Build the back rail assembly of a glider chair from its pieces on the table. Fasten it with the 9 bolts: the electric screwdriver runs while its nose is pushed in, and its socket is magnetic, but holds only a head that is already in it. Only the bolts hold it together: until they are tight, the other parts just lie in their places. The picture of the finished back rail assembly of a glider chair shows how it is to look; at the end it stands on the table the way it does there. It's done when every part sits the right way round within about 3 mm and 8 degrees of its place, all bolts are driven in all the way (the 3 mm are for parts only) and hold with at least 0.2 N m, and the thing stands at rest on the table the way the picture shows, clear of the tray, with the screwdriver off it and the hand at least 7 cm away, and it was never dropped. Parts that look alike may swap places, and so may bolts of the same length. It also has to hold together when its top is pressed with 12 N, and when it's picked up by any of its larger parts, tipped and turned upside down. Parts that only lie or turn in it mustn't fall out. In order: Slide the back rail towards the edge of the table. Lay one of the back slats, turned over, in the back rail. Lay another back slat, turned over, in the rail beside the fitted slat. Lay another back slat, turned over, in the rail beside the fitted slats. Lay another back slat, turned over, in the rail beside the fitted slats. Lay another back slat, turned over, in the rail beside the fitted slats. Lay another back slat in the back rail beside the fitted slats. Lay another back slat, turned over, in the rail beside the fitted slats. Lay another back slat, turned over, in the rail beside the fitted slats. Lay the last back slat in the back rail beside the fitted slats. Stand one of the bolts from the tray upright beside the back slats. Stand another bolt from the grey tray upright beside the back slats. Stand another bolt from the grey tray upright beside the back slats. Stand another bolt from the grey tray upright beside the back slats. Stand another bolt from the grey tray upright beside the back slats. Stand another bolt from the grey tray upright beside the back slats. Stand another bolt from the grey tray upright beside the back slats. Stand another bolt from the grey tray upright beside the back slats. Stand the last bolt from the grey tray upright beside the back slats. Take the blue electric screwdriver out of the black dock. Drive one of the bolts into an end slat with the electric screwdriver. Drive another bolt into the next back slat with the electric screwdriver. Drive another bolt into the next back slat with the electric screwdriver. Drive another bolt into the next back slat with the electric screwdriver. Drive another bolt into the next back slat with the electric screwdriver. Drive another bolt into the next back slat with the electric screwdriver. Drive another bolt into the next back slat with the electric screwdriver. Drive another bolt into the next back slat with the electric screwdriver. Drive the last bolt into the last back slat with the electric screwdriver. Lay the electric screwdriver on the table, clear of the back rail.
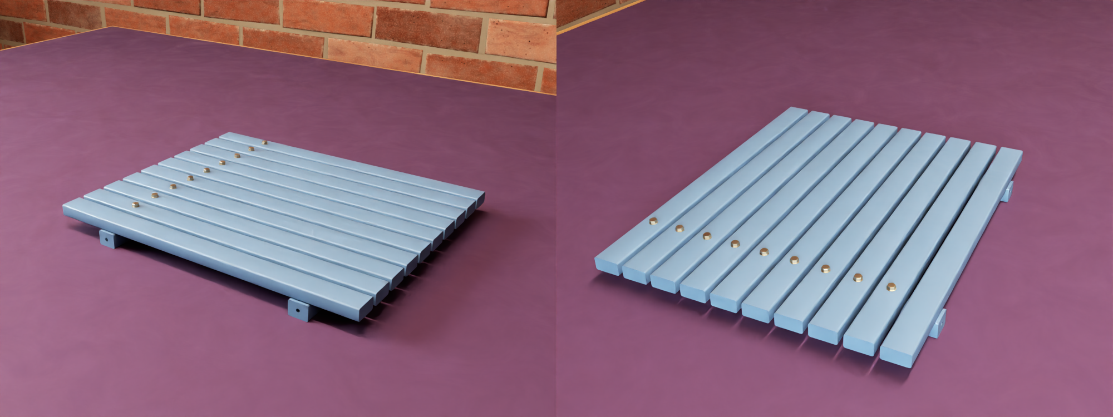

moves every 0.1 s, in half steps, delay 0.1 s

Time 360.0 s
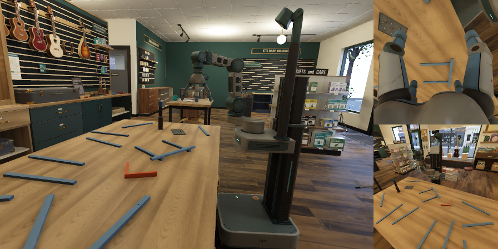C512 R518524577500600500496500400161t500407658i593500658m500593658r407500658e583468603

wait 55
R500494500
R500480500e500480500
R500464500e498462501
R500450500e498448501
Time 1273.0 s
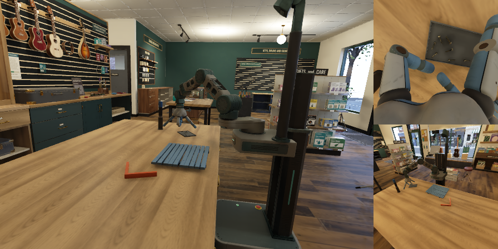C512 R489589631500600499490499401014t500483627i624500639m500516627r376500638e528491582

R497510512
hold
hold
R500500500
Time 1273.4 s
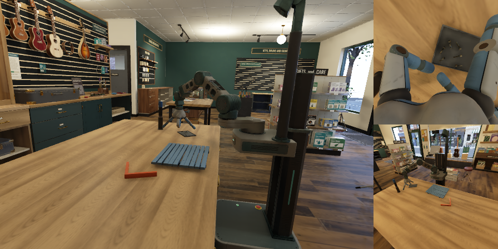C512 R489591633500600500492500400014t500483627i624500639m500516627r376500638e528492583

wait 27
R502504499
R505508496498498501500
R510516493
R516522491e503508492
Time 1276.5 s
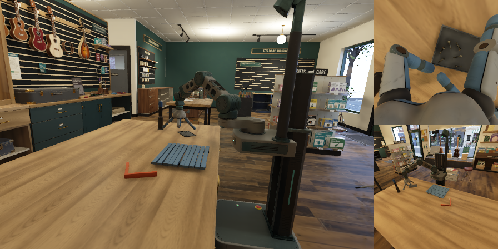C512 R489592633500600500493500400014t500483627i624500639m500516627r376500638e528492583

R513526490
R508526492
R506526498
R502520499
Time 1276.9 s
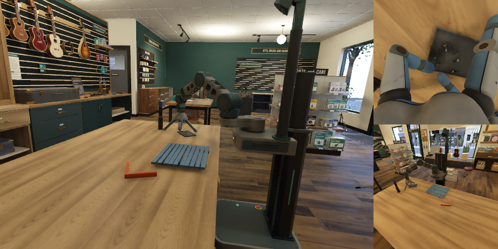C512 R492597631500600499493499400014t500483627i624500639m500516627r376500638e528495582

R500520500
R500522500i501500499
R502524499i501500499r501500501
R501524497
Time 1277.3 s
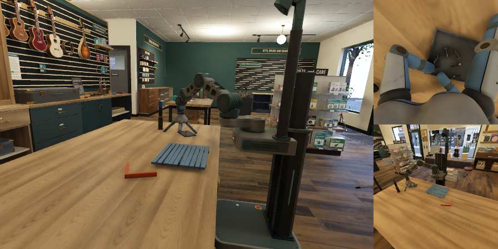C512 R492600631500600500493500400014t500483627i627500636m500516627r374500636e528496583

R501524497i498500502
Rt500500501i497500503m500501502r504500504
Ri495500504
Ri494500505r505500505
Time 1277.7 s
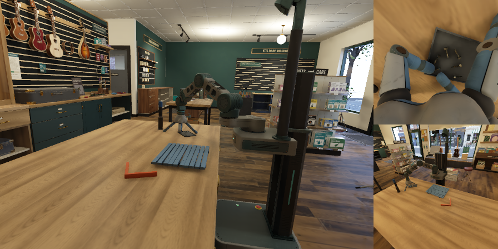C512 R492600631499600500493500400012t500484627i629500633m500515625r373500635e528496583

Rt500499501i493500507m500502503r506500506
Ri492500508
Rt500504501i494500506m500496501r506500505
Ri495500505r504500504
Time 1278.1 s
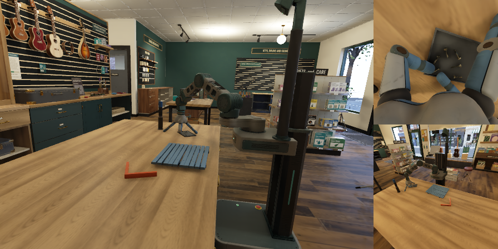C512 R492600631499600500493500400012t500485627i628500634m500515627r372500634e528496583

Rt500505500m500495500
Rt500505500i495500505m500495500
Rt500505500m500495500
Rt500505500m500495500
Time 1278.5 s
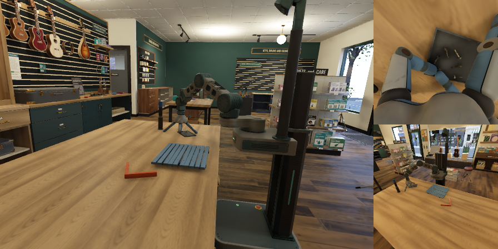C512 R492600631499600500493500400000t500492628i629500633m500509628r372500634e528496583

Rt500501499m500498499
R501516497t500502498i494500506m500497497r507500506
R501520497t500501498r507500507
Rt500502499m500497498r506500506
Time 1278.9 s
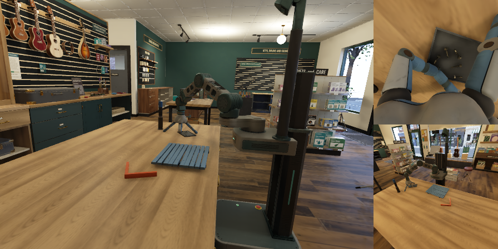C512 R491600631499600500493500400000t500493627i629500633m500507627r372500634e528496583

Rm500497497
Rr507500507
Rt500502498
hold
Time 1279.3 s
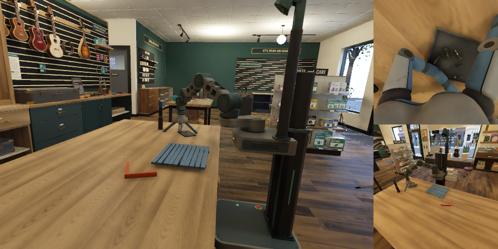C512 R491600631499600500493500400000t500493627i630500632m500507627r373500635e528496583

Rr507500507
hold
hold
hold
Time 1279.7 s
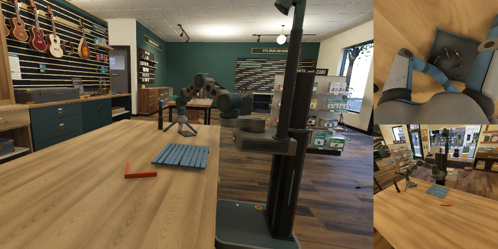C512 R491600631499600500493500400000t500494626i630500632m500507626r373500635e528496583

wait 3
Rt500501499m500497498
R501516497m500498499
R501510497t500501500
R504500498
R504488498m500499499r507500507
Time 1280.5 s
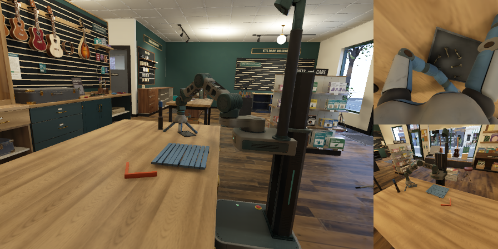C512 R492600631499600500493500400000t500493627i628500634m500507627r374500636e528495583

R503474497499502498500i494500506r507500507
R502460488499506498500i494500506r507500506
R505448472500512500500i493500506r503500503
R513444453498518501500m500499499
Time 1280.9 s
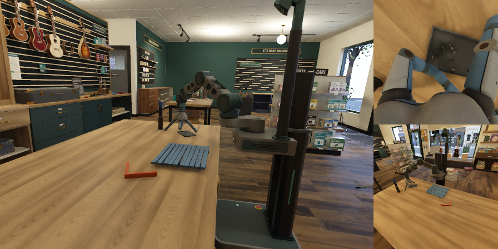C512 R492592628499600500489500401000t500494627i621500641m500507627r382500644e530490579

R519448433497528499500
R519460418495536498500i497500502r499500499
R520474403495542498500
R519488396495544498500
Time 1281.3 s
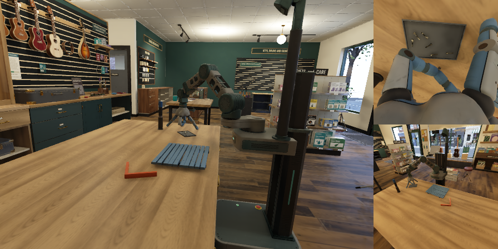C512 R496583611499600498464498407000t500494627i616500645m500507627r382500643e536480565

R521496396495544498500
R523500395495546498500e529478431
R525500394495546498500
R526500391495546498500
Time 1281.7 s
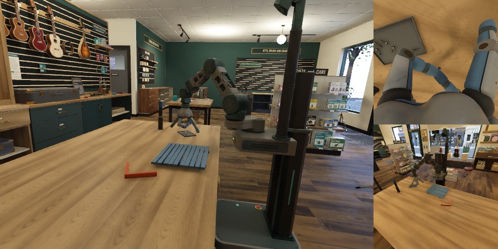C512 R502582586498600495432495427000t500494627i615500645m500507627r381500643e542474550

R523500395495546498500
R524500397494544496500
R523500397494544496500
R523500397496546495500
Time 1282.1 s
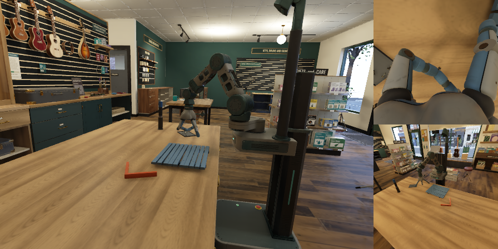C512 R506582566498600493413495451000t500494627i615500645m500507627r381500643e549469537

R523500397496546495500
R525500396494546496500
R526500398494546496500
R526502398494544496500
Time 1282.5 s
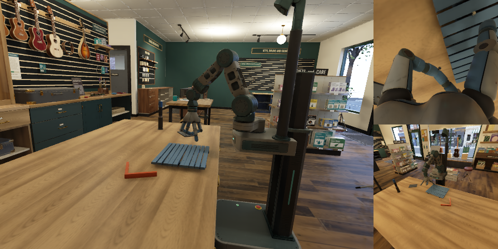C512 R512582544498600491401496484000t500494627i615500645m500507627r381500643e556466525

R525510400494542496500
R524518407494540496500
R520528424496532495500
R513530444497522497500
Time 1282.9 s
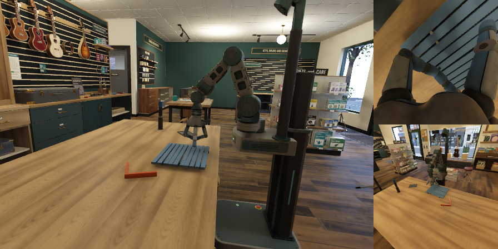C512 R517586524498599489401499512000t500494627i615500645m500507627r381500643e560465518

R506526467497514499500
R502516484
hold
R500502500500500500500
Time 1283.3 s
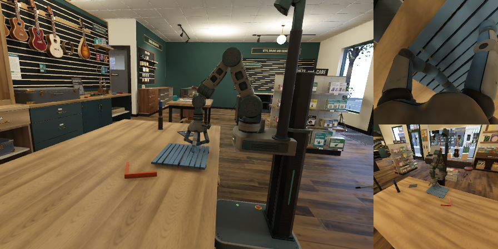C512 R517590519498599488402500519000t500494627i615500645m500507627r381500643e558466517

hold
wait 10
R498502501
R498508501
R496514500e493512503
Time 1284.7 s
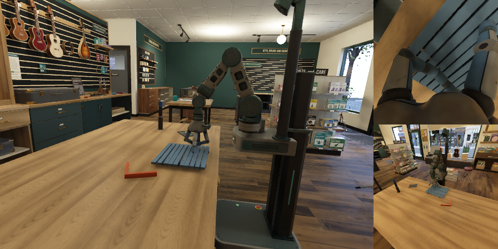C512 R517590520498599488402500519000t500494627i615500645m500507627r381500643e557467517

R496516500
R498514501498500501500
R500510500
R500508500
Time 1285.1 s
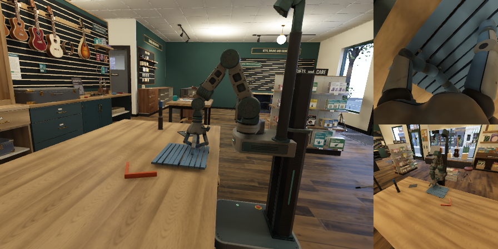C512 R517594520497599488402500519000t500494627i615500645m500507627r381500643e555468518

R499504498
hold
hold
hold
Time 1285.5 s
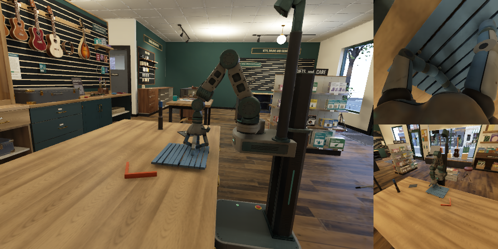C512 R517594519497599488402500519000t500494627i615500645m500507627r380500642e555469518

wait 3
Rm500499500
Rt500498500m500502500
Rt500495500m500505500
Rt500494500m500506500
Rt500496500m500504500
hold
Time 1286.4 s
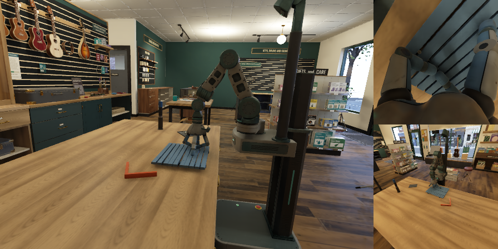C512 R517594519497599488402500519006t500488627i615500645m500512627r380500642e555469518

hold
hold
hold
Rt500496500i504500497m500504500r498500498
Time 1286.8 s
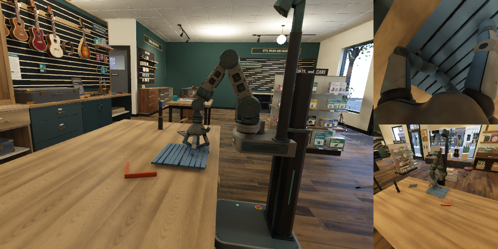C512 R517594519497599488402500519006t500488627i615500645m500513627r380500642e555469518

Ri506500495
Ri507500495r498500498
Ri505500496r497500497
R501496502500500500500i503500497r497500497
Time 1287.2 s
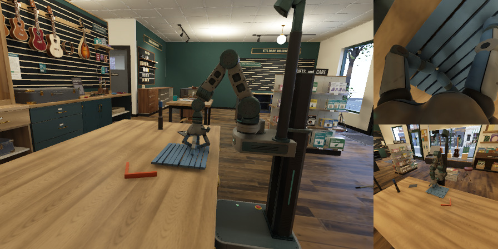C512 R517594519497599488402500519014t500484627i622500640m500516627r378500640e555469518

R501492502r496500496
R500478504506500498500r499500499
R501462508514500496500
R502456510516500497500
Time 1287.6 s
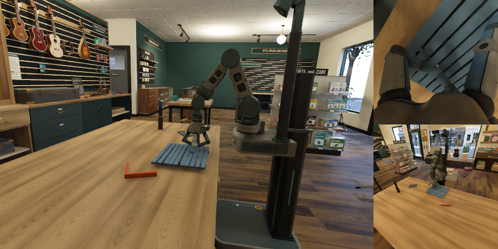C512 R517590521498600492402500519014t500484627i624500638m500517627r376500638e559467515

R504464509516500497500
R501478508512500497500
R500490504
hold
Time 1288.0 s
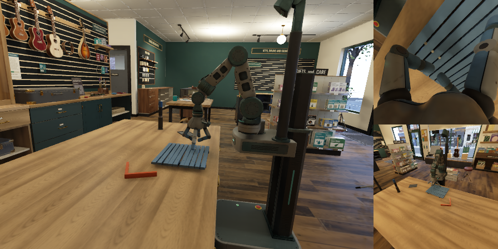C512 R517584522500600500402500519014t500484627i624500638m500517627r376500638e564465512

hold
hold
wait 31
R500500504500498500500
R497500514500496500500
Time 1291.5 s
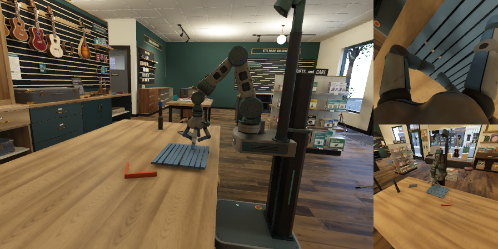C512 R517584523500600501402500518014t500484627i624500638m500517627r376500638e564465512

R494500531500490500500
R491498551500480500500
R488498570500474500500
R485498587500468500500
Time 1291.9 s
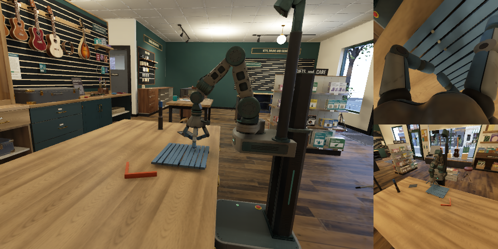C512 R515584533500600500400500505014t500484627i624500638m500517627r376500638e561465517

R483500594500466500500
R483498594500464500500
R483498594500464500500
R483502594502464499500
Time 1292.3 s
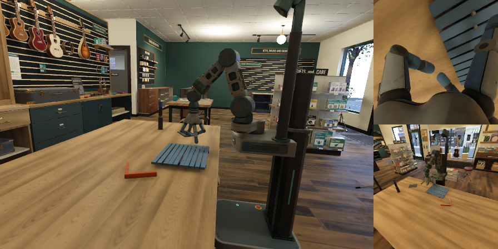C512 R512584553500600500402500478014t500484627i624500638m500517627r376500638e554466527

R482502595502464499500
R482502595501464502500
R483500598501466502500e473518555
R483498598502466499500
